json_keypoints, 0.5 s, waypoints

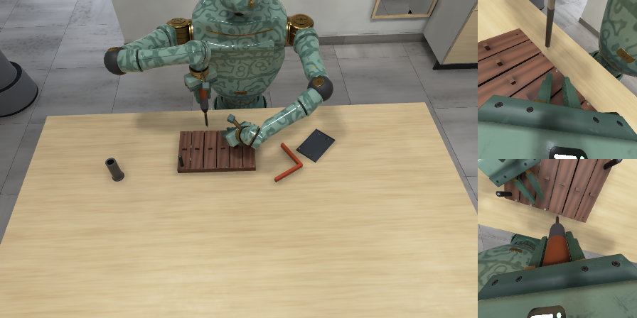R 384 -147 217, 0 0 -100, 50 -87 0, 34. L 429 -65 63, -61 -52 -59, -64 76 0, 20. Base. Camera 1361 -21 1190, -58 0 -82, 2 100 -1
{"right": {"points": [383.6, -147.2, 337.4, 370.2, -123.5, 217.5, 397.2, -170.3, 217.4]}, "left": {"points": [502.6, -2.7, 133.9, 415.8, -49.6, 62.6, 441.7, -80.3, 62.7]}, "base": [0.0, 0.0, 0.000]}

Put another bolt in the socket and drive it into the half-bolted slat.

{"right": {"points": [383.8, -147.7, 333.1, 378.9, -139.4, 213.1, 389.0, -156.6, 213.2]}, "left": {"points": [499.4, -7.5, 121.2, 413.1, -54.6, 49.6, 439.0, -85.2, 49.6]}, "base": [0.1, 0.4, -0.001]}
